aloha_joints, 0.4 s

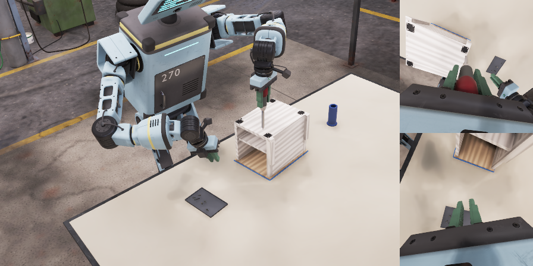R joints 78 41 -68 97 -94 75 -77, 490 -133 166, -1 44 -90, 80 55 26, 15. L joints 121 15 -93 70 -76 95 71, 550 72 360, -3 -1 -100, 27 -96 0, 36. Torso joints 476. Base. Camera 1652 -916 1272, -69 44 -57, 59 80 -10
[2.110, 0.260, -1.629, 1.221, -1.328, 1.653, 1.232, 0.33, 1.366, 0.708, -1.185, 1.700, -1.645, 1.312, -1.343, 0.13, 0.476, 0.000, 0.000, 0.000]

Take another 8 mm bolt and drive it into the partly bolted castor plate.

[2.088, 0.254, -1.646, 1.220, -1.352, 1.633, 1.228, 0.23, 1.405, 0.639, -1.324, 1.460, -1.793, 1.367, -1.927, 0.09, 0.477, 0.000, 0.000, 0.000]
